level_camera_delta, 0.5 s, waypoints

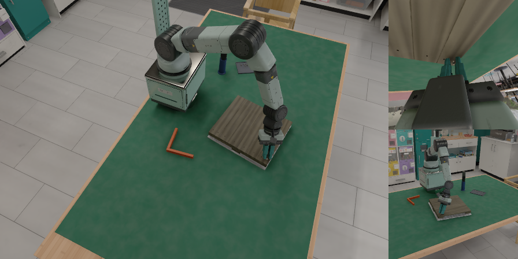R 327 1046 569, 0 91 -42, 100 0 0, 13. Camera 1108, 0 83 56, 100 0 0

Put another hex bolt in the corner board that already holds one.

R504474538507497500500
